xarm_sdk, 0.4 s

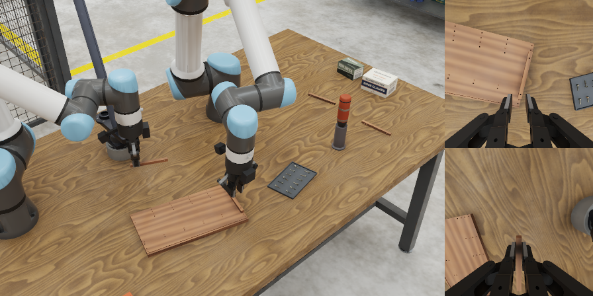R 190 -53 117, 0 -1 -100, -89 46 -1, 9. L 480 102 100, -16 5 -99, 5 100 4, 23. Camera 1312 -627 1140, -60 49 -63, 65 76 -2
right.set_servo_cartesian([190.3, -52.6, 117.5, -179.7, -0.5, -117.1])
right.set_gripper_position(89)
left.set_servo_cartesian([480.1, 101.7, 99.5, 177.4, -9.2, 177.7])
left.set_gripper_position(225)

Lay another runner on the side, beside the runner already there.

right.set_servo_cartesian([258.5, -2.6, 147.7, -173.5, -3.2, -109.1])
right.set_gripper_position(0)
left.set_servo_cartesian([510.6, 88.8, 137.0, 167.9, -23.7, 203.0])
left.set_gripper_position(245)
